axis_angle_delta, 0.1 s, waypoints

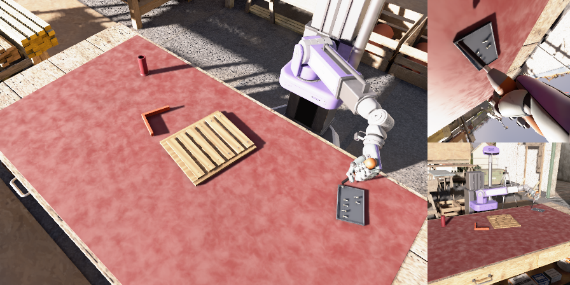R 632 453 157, 92 -36 -13, 26 83 -49, 0, tips 36 65 102, 19 31 73, 5 29 74, -8 26 69, -20 27 69. Base. Camera 1391 502 1092, -48 -41 -77, -64 77 0

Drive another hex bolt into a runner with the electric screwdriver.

position: -0.4 3.6 -1.0; rotation: -0.79 0.29 0.55 17.6; thumb: -0.2 0.5 -0.3; index: 0.2 -0.1 -1.2; middle: 0.0 0.0 -0.2; ring: 0.0 0.3 -1.6; little: 0.3 0.0 -1.6
base: 0.0 0.1 0.0
